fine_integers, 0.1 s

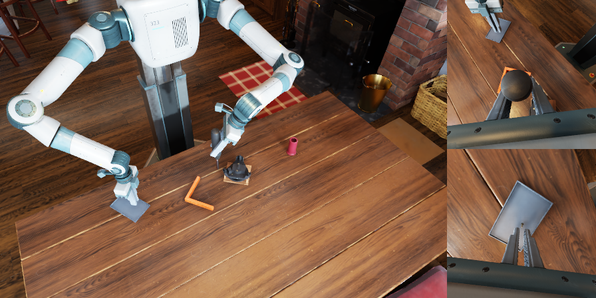R 469 -388 39, 0 0 -100, -78 63 0, 11. L 551 -37 249, -24 -43 -87, -87 49 -1, 37. Base. Camera 1318 -409 1220, -58 31 -75, 49 87 -2
46915,-38818,3860,13533,-28339,-40,1067,55087,-3697,24911,13472,-23108,3627,3673,0,0,0

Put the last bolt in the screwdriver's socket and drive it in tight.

46801,-38826,3422,13698,-28255,-55,1067,55081,-3672,25047,13471,-23109,3629,0,4,-7,-3
